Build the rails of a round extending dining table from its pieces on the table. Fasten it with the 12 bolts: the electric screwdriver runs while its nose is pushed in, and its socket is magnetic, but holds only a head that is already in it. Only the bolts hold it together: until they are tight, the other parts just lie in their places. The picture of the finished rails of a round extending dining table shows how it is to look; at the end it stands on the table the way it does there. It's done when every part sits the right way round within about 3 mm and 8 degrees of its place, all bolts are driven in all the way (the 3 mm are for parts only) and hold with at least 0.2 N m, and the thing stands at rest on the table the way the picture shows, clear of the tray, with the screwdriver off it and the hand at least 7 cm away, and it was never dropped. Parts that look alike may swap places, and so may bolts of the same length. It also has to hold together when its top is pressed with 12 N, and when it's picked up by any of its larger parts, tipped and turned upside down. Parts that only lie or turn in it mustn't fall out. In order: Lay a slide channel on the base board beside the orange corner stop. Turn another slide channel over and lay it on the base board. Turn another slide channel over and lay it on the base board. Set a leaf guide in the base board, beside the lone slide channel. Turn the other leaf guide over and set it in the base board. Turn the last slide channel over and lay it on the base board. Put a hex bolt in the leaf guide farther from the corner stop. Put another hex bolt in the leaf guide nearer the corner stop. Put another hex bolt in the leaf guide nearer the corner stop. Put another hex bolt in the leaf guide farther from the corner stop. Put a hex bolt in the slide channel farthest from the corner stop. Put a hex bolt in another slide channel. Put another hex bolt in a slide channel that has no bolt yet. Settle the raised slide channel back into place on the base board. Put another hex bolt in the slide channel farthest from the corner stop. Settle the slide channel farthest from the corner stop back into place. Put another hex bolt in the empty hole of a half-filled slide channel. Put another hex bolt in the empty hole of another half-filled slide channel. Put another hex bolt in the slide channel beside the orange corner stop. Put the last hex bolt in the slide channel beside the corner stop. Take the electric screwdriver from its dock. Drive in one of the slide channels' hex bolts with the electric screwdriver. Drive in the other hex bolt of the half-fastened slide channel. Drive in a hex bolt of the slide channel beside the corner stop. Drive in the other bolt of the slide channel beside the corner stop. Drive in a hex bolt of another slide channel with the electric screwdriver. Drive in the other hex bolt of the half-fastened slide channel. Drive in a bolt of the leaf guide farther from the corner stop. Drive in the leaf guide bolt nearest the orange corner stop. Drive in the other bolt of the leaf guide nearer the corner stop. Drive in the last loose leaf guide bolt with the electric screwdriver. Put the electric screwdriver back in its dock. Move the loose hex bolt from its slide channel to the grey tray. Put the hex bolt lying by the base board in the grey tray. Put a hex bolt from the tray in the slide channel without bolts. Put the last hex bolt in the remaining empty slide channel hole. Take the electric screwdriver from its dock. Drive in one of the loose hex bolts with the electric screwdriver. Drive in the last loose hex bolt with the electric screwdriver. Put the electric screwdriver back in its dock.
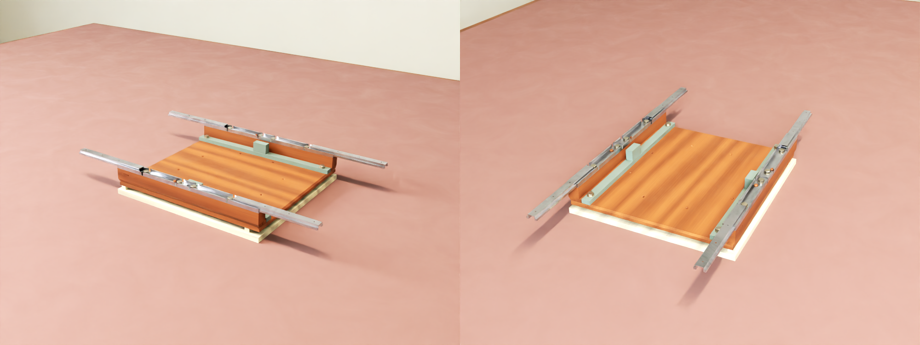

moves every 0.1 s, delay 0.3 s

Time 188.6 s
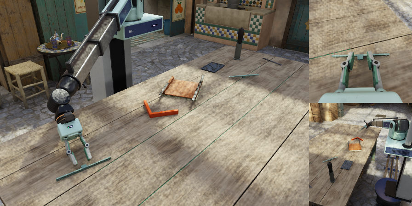C530 R439646408545558432416500445036e419605471

hold
R500501500
R500500500500500500464
hold
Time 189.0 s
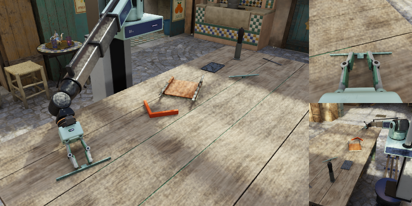C530 R440649408545558432416500445036e419609471

hold
hold
hold
hold
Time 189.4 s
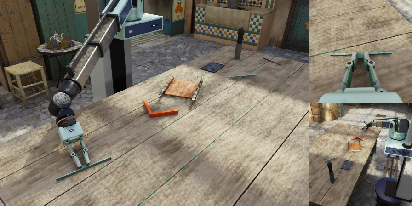C530 R440649408545558432416500445017e419609471

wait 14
R500499500
R500489500
R501477502
R505463510502499502500
R512456520505497503500
R521461535509496506500
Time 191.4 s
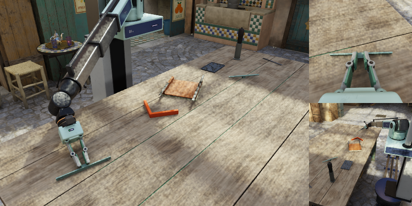C530 R440647408545558432416500445017e419608471

R528472547512494508500
R533485555514493510500
R535494558515492511500
R535498559515492512500
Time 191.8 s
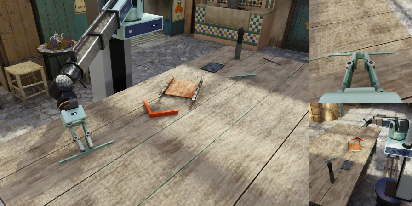C530 R445633418544565438419500442017e425591477

R535500560515492512500
R535501560514492513500
R535501561514492513500
R535501561514492513500
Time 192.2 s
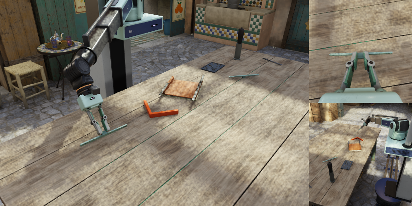C530 R455632435540578452423500436017e434584485

R535500561514492513500
R535500561513492514500
R535500560513492514500
R536500560512492514500
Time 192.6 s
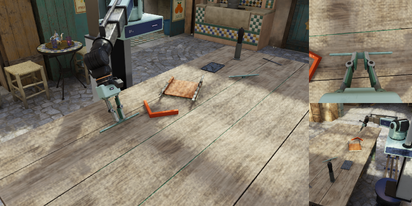C530 R467632455532589468429500429017e448578496

R536500560512492514500
R536500560512492515500
R535500560512492515500
R535501560511492515500
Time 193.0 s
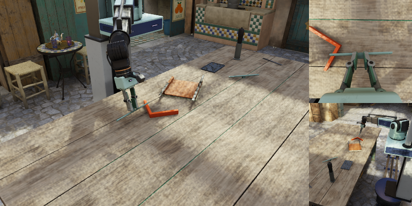C530 R479632475519597484436500423017e465574507

R534501560511493515500
R534500560511493516500
R534500560510493516500
R535500560510492516500
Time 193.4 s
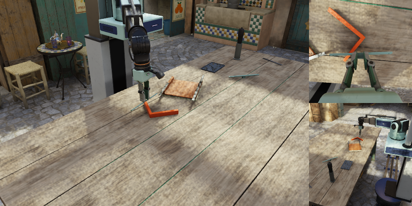C530 R491632495503600498444500417017e482572519

R535500560510492516500
R535500560509492516500
R534500559509492517500
R534499559508492517500
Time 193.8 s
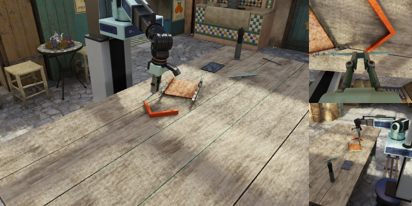C530 R502632514484598508451499413017e500572531

R534499558508493517500
R533499555507493516500
R530501550507494514500
R524506541505495512500
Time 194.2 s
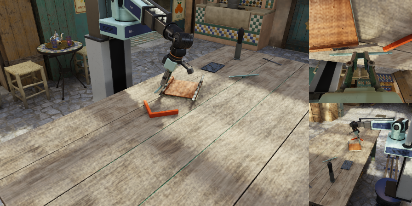C530 R513632534464592515460499408017e519575545

R518513530504497509500
R511517518
R506517509502499502500
hold
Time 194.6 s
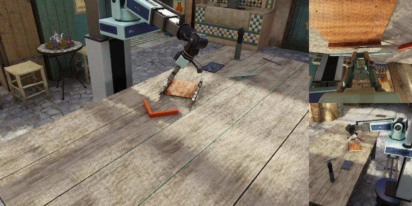C530 R523633550449584518466499406017e536579558

R501506501
hold
hold
hold
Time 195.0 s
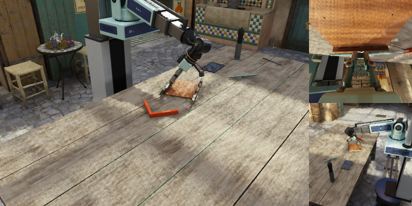C530 R525638553446582519468500405017e540585561

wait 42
R500501500500500501500
R499507500500500502500
R499513500501500503500
R499516500501500503500
R500515500
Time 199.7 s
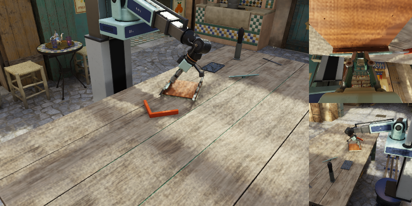C530 R525639553445582519468500405017e541586561

R500512500
R500508500
hold
R500504500500500499515
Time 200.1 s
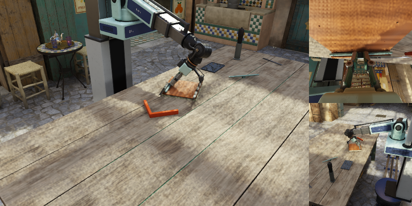C530 R525643553443580520468500405017e542590560

R500503500500500499512
hold
R500501500
hold
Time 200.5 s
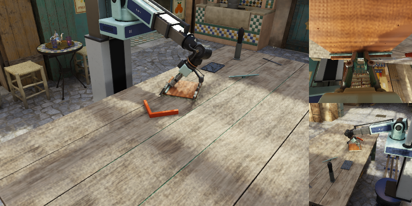C530 R525644553443580520468500405018e542591560

hold
hold
hold
hold
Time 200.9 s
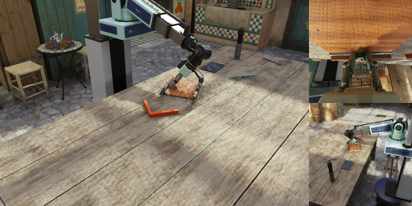C530 R525645553443580520468500405029e542592560

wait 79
R500496500
R500486500
R503474501499498499500
R509464503499492498500
R516465506499486496500
R523476507499481495500
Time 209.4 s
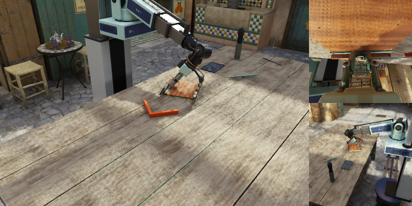C530 R525642553443580520468500405029e542591560

R526489508499478494500
R528497507499477493500
R528500508500477492500
R528500508500477492500
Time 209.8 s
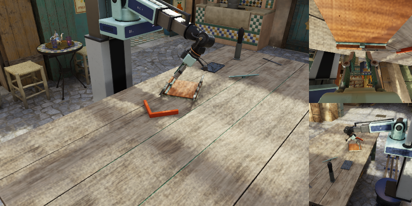C530 R530632555445583510483500402029e544580566

R528501508501477492500
R529500508501476493500
R529500508502476493500
R530500508502476493500
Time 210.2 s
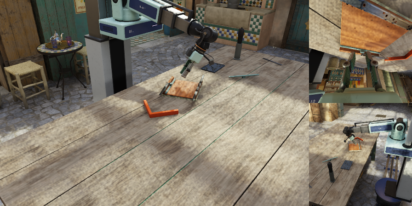C530 R539632558451587496509500400029e549577575

R529501508503477492500
R529501508503477492500
R529501508504477493500
R529500509504476494500
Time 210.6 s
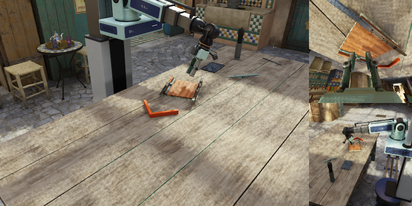C530 R550632561463591485539500408029e552575584

R529500509505476494500
R529500509505476494500
R529500509505477494500
R529500509506477495500
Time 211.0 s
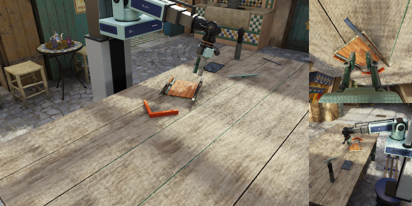C530 R559632563473594481559500419029e554574588

R529500509506477495500
R529500509507476495500
R529501509507476496500
R529501509507477496500
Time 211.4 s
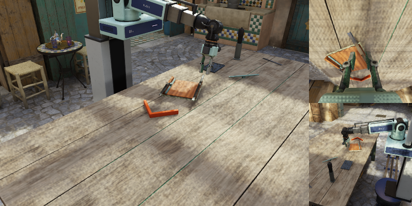C530 R568632566484597481578501438029e557573591

R529500509507477497500
R528500510507477497500
R528500510507477498500
R528500510508476498500
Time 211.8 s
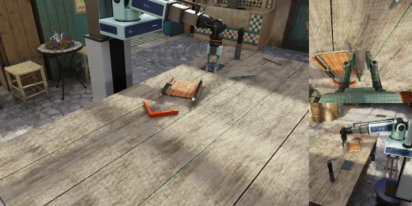C530 R578632569493599485592500461029e561572591

R528500510508476499500
R528500510508476500500
R528500510508477500500
R528500509508477501500
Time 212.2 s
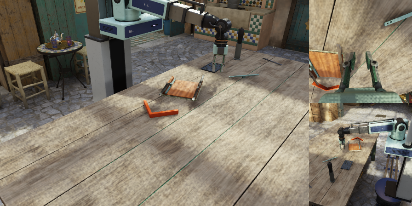C530 R587632572499600493599500487029e566572590

R528500509508477501500
R528501509507477501500
R528501510507477502500
R528500509507477502500
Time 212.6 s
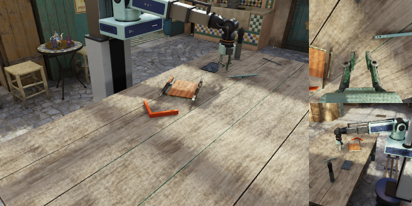C530 R597632576499600502598501518029e577572587

R528500509507476503500
R528499508507476504500
R528500509507476504500
R528499509507477504500
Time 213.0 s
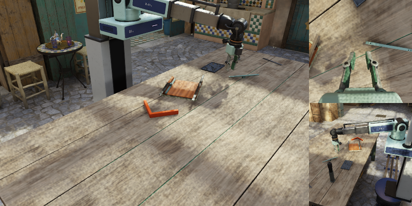C530 R605632578496600509592500540029e585572586

R527500509506477505500
R527499509506477505500
R527500510505477506500
R527500510505477506500
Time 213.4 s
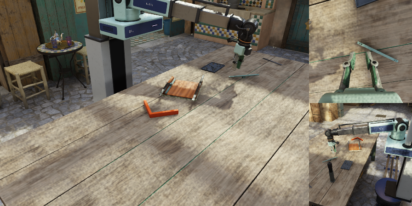C530 R614632581488598514578500563029e598573585

R527500509505477506500
R527500509504477507500
R527500509504477507500
R527500509503476507500
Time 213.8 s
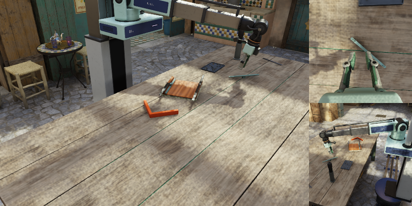C530 R623632584478596515558500581029e612574586

R527500509503476507500
R527500508502476507500
R527500508501477507500
R527500508501477508500
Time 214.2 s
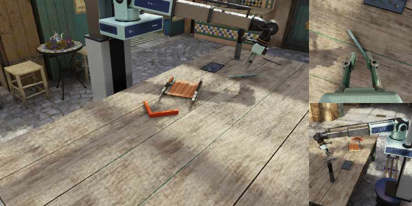C530 R632632587467594512534500594029e627575589

R527500509501478508500
R526501508500478507500
R523505507500481506500
R518513505499485505500
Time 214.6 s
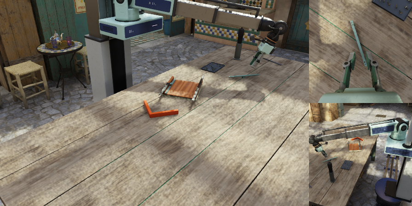C530 R641632590457590504508500600029e641577595

R512521503500490503500
R507523502500494502500
R503518501
R501511500
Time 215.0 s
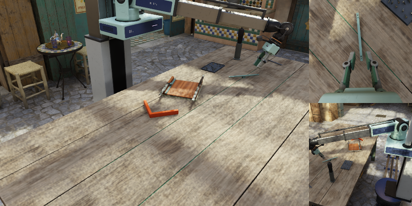C530 R648635592451587494487500599029e652580602

hold
hold
hold
hold
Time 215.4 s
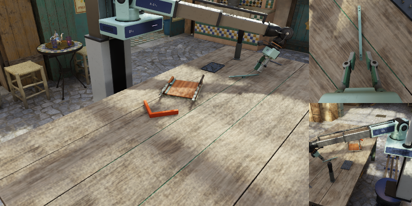C530 R649640592450587492483499599029e655586603

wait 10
R500504501
R500510501
R500514501
R501514501
R501512501
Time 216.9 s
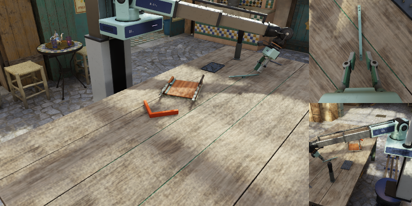C530 R649641592451587492483500599029e655587603

R501510501
hold
hold
R500501500499500500480
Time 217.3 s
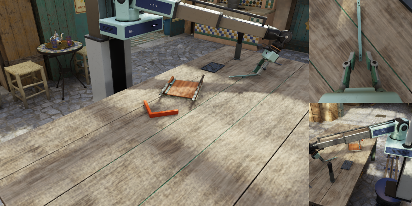C530 R650645592451587492484500599029e655591604

hold
hold
hold
hold
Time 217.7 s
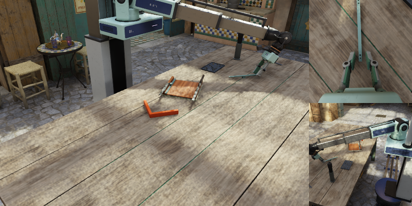C530 R650646593451586492484500599019e655592604

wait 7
R500499500
R500494500501500497500
R499486500501500494500
R498477499502500489500
R496471499503500484500
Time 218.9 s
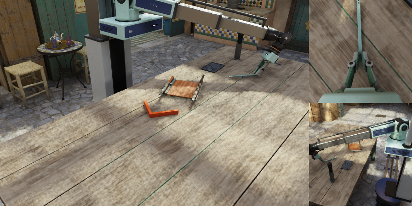C530 R650646593451586491484500599009e655592604

R496467499504500479500
R496465500504500477500
R496466500504500476500
R496467499504500476500
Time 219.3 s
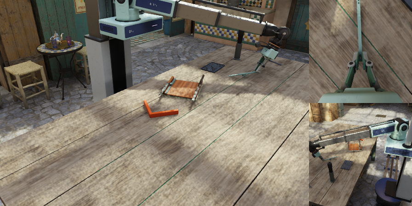C530 R649641592459591493484500599009e649584603

R496468499504500476500
R496468499504499476500
R497469500504499476500
R497470498504500476500
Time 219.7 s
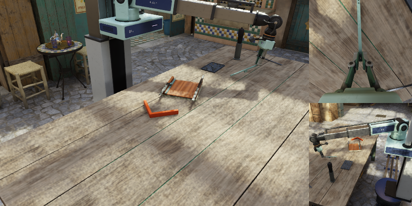C530 R648629592485599498484500599009e634570602

R497473499505500476500
R497476499504500476500
R497478500504500476500
R497480500504500476500
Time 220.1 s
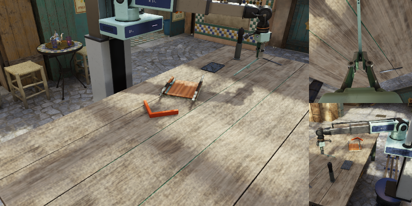C530 R647619592512599502483500599009e617561600

R497482500504500476500
R497485499504500476500
R498487500504500476500
R498489500505500476500
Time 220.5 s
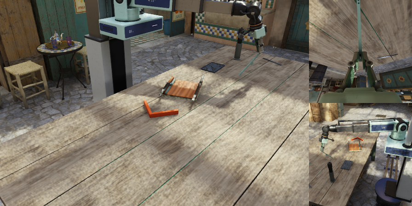C530 R646611592538592507483500599009e602558598

R498492500505500476500
R498495500504499476500
R499498500504500476500
R499502500504500476500
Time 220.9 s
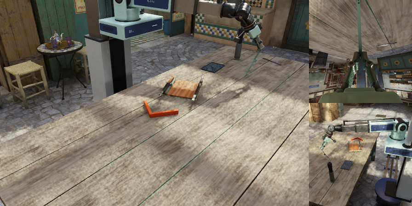C530 R645606592562578511483500599009e588560597

R500505500504500476500
R499507500504500476500
R491509497503500481500
R480512495
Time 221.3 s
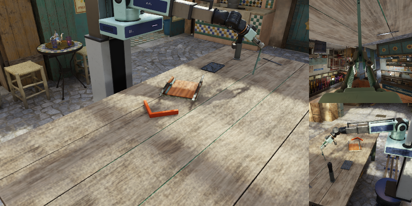C530 R645606592582555515483500599009e576572595

R469513494500500500500
R463513494499500509500
R462513495497500516500
R464515495497500520500
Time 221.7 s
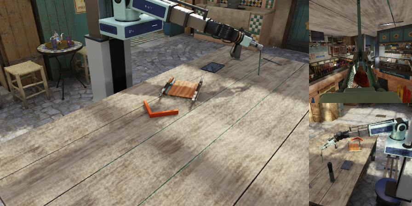C530 R642609591591538516483500599009e568582594

R467518494496500521500
R470520493496500522500
R472521494496500521500
R475523495496501522500
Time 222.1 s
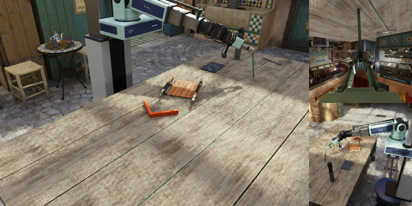C530 R630612590586549515483500599009e562578594

R477524495496501522500
R477525495496500522500
R479526496497500522500
R481527496497500521500
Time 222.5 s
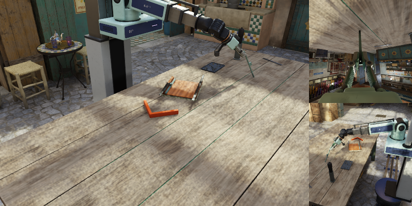C530 R620618588572568513483500599009e559574594

R482526496496501521500
R483527496496500521500
R485527497496500521500
R487526498497500520500
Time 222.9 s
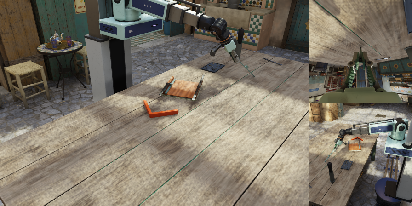C530 R613626586554584510483499599009e562574594

R489524499497500518500
R492521499497500515500
R494518499497500513500
R496516499498500512500
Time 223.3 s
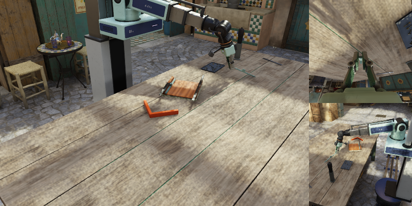C530 R608635585533594506483500599009e568577594

R497515499498500511500
R497515499498500510500
R498513500498500508500
R498511500499500507500
